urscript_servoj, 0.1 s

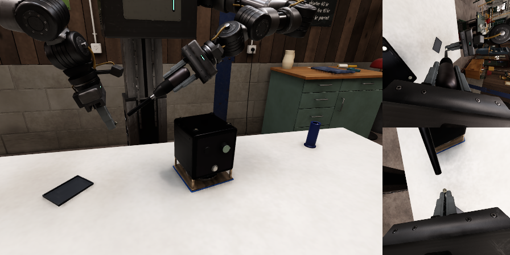R joints 70 48 -92 121 -64 -12 -108, 399 -210 205, -2 33 -94, 99 -9 -5, 3. L joints 71 31 -90 115 -34 0 -50, 419 -33 315, -9 -82 -56, -51 -44 74, 35. Torso joints 880. Base. Camera 1010 -241 447, -83 38 -40, 41 91 2
servoj([1.2248, 0.8448, -1.6022, 2.1111, -1.1140, -0.2049, -1.8877]) # right
rq_move(249) # right
servoj([1.2442, 0.5430, -1.5793, 1.9999, -0.5884, 0.0009, -0.8703]) # left
rq_move(173) # left
set_torso([0.880])
set_base([0.000, 0.000, 0.0000])

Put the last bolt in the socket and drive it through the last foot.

rq_move(255) # right
servoj([1.2412, 0.5395, -1.5792, 1.9996, -0.5856, -0.0023, -0.8710]) # left
rq_move(254) # left
set_base([0.000, 0.000, 0.0001])
